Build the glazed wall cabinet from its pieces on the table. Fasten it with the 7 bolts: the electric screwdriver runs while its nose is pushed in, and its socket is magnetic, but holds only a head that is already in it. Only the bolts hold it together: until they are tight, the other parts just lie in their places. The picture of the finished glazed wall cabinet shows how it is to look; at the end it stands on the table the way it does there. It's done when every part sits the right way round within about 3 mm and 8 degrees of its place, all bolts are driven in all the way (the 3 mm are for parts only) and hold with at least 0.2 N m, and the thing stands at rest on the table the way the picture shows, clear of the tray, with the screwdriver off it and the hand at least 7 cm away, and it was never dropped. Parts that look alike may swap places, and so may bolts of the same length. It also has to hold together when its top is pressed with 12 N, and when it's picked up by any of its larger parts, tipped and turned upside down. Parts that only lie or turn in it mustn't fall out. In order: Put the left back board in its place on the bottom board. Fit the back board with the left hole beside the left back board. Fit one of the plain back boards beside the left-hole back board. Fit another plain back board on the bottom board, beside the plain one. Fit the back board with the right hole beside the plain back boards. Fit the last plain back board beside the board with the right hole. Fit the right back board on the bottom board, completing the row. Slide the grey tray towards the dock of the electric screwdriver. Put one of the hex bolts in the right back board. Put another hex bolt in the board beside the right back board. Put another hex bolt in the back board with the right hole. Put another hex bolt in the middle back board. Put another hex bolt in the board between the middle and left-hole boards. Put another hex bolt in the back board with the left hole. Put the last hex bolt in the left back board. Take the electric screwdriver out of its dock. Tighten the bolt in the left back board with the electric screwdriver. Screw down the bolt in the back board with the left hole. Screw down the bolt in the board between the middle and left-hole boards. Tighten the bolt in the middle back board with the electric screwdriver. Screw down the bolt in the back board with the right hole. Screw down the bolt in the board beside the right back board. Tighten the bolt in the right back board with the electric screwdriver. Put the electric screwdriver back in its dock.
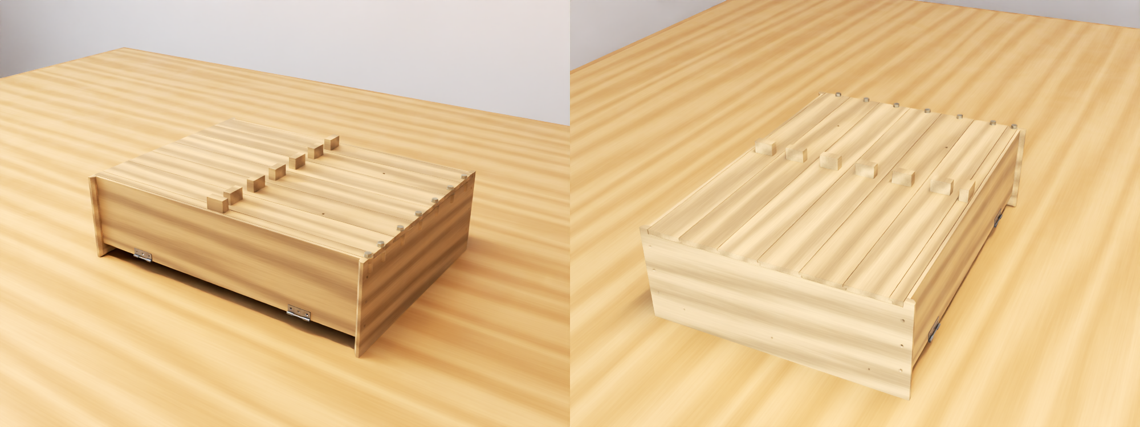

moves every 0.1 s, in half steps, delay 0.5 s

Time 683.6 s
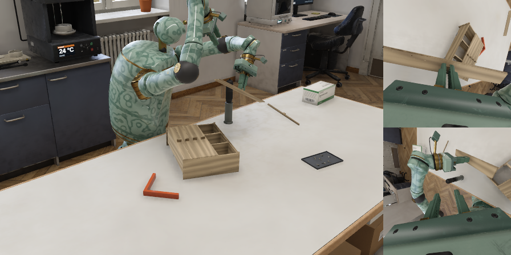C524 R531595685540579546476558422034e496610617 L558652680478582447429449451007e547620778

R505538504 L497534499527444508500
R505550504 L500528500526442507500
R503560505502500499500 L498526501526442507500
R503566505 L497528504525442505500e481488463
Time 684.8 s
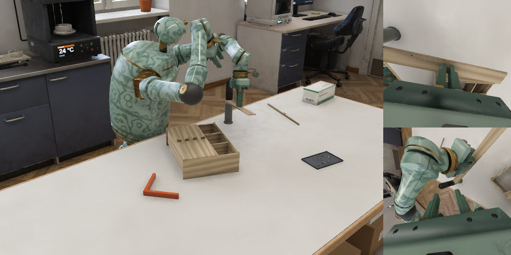C524 R534623688543577547475560424041e500630612 L556671681499599486529487405007e539613759

hold
hold
hold
hold
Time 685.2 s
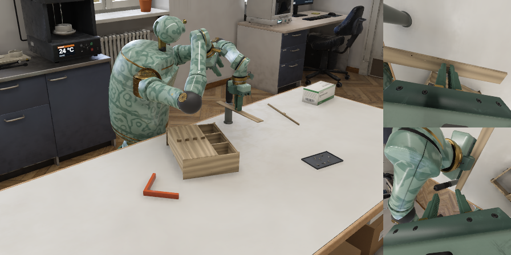C524 R535631689544576547475561425039e499638611 L555675681500600499555499417007e536618752

hold
hold
hold
B499499493
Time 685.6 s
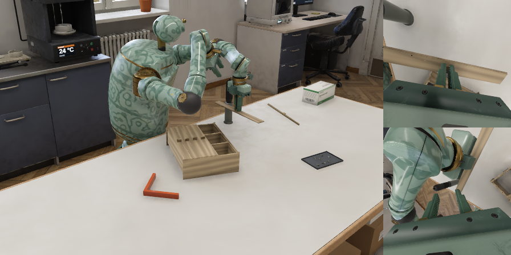C524 R535632689544576547475561425039e499639611 L555675681499600500557500418007e536619751

B498496478
B497494462
B495492448
B494490438
R496498500 B494489433
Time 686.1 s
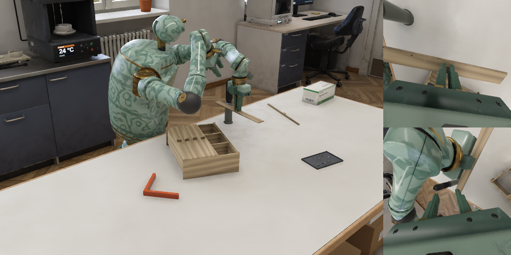C524 R535632689544576547475561425039e499639611 L555675681499600500557500418007e536619751

L497498499 B494489434
B494490441
B496492453
B497495468
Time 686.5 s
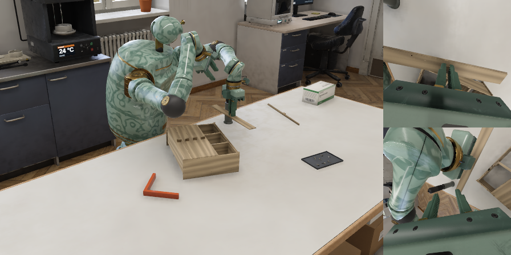C524 R526632674549577541466561428039e484639603 L545676663499600500546500411007e535619738

hold
hold
hold
hold
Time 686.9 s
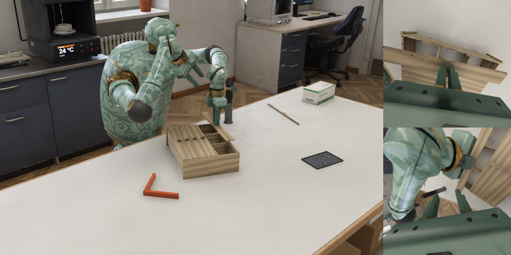C524 R507632652557576531453561436039e449639589 L524675638500600500528500404007e528618710

hold
hold
hold
hold
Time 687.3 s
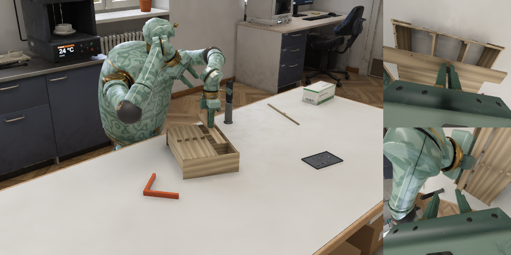C524 R505632650557576529451561437039e444639589 L521675635499600500525500403007e527618707

hold
hold
hold
hold
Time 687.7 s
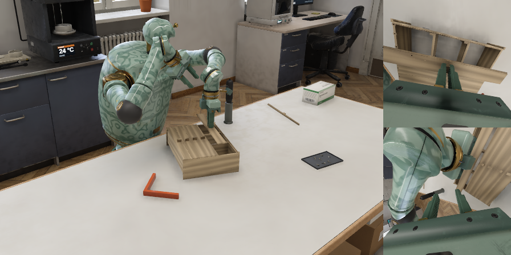C524 R505632650557576529451561437039e445639589 L521675635499600500525500403007e527618707

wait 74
L500508500
L500524500
L503538501
L503542501
L501536502
L500522500
L500510500499500498500
hold
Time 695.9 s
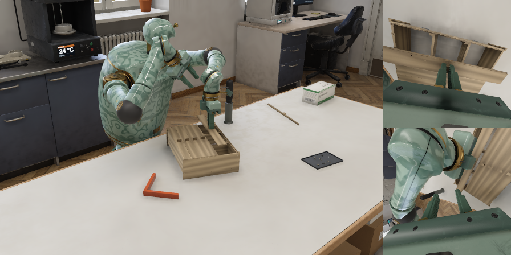C524 R505632650557576529451561437039e445639589 L522679635499600500525500403007e528621707

L498500501
hold
hold
hold
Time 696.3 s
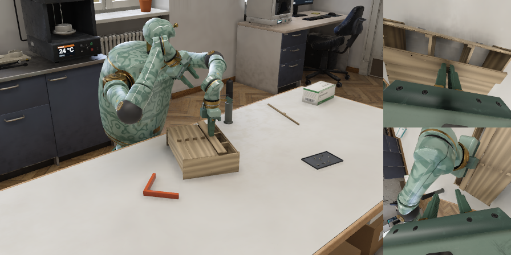C524 R505632650557576529451561437039e445639589 L522685635499600500525500403007e528624707

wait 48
L499500503
L499502503
L501504502501500502500
L501504502
L500504500
L500504500
L498502501
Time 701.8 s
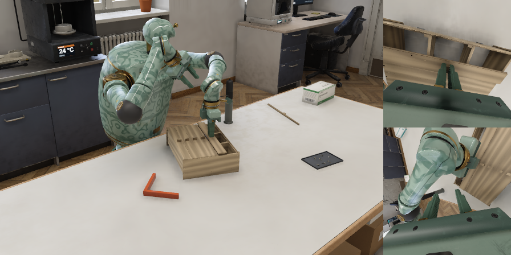C524 R505632650557576529451561437039e445639589 L522686635500600500525500403007e529624707

L498500501
L498500501
hold
L498500501
